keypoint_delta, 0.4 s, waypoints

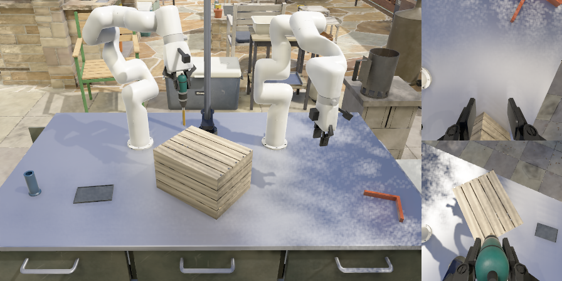R -107 557 1287, 18 90 -39, -90 0 -43, 34. L 419 727 1183, 0 100 0, 18 0 -98, 50. Camera 976, 0 53 85, 100 0 0

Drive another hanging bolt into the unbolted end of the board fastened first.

R506522557483499496547499520 L500500500
